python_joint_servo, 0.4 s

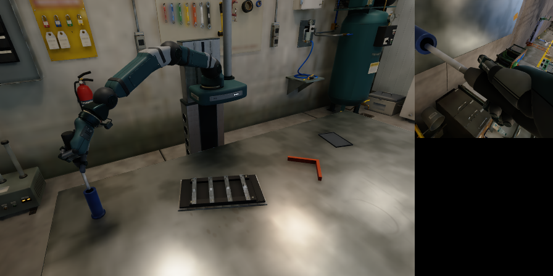R joints 57 63 49 10 -87, 491 -735 249, -15 -88 -46, 96 -2 -28, 0, tips 66 96 78, 21 32 74, 5 31 70. Torso joints 645. Base. Camera 1212 -543 600, -81 35 -47, 42 91 -5
arm.servo_j([1.002, 1.107, 0.847, 0.183, -1.511])
arm.gripper.move(0.000)
arm.move_thumb(0.066, 0.096, 0.078)
arm.move_index(0.021, 0.032, 0.074)
arm.move_middle(0.005, 0.031, 0.070)
torso.move(0.645)
base.move(0.000, 0.000, 0.000)

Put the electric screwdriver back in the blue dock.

arm.servo_j([1.001, 1.124, 0.835, 0.180, -1.508])
arm.move_thumb(0.065, 0.095, 0.080)
arm.move_index(0.021, 0.033, 0.068)
arm.move_middle(0.005, 0.035, 0.062)
